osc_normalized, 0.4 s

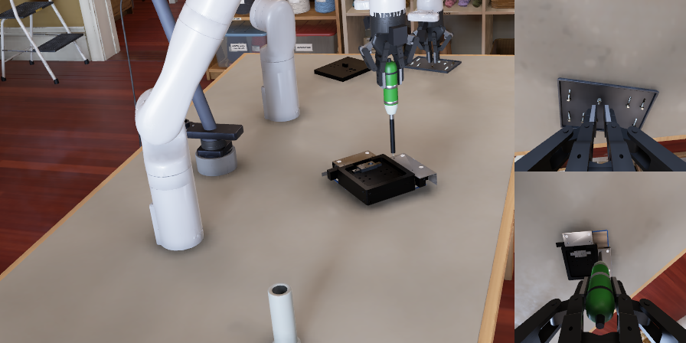R 439 16 245, 0 0 -100, 77 64 -1, 31. L 406 733 41, 2 12 -99, -99 16 0, 10. Camera 810 -1582 851, -36 82 -44, 93 35 -12

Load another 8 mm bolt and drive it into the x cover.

[0.001, 0.007, -0.032, 0.000, 0.000, 0.000, 0.99, -0.001, 0.000, 0.000, 0.000, 0.000, 0.000, 0.77]
